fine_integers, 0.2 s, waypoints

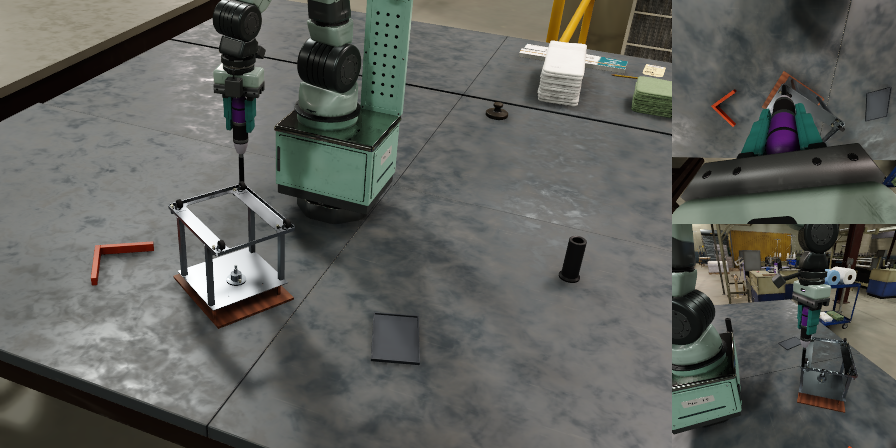R 313 -98 336, 0 0 -100, -21 98 0, 33. Camera 1627 648 1026, -79 -31 -53, -39 92 4
31328,-9814,33648,3253,-31231,-16,3300

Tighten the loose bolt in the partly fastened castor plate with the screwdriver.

31330,-9814,33211,3250,-31243,-3,0
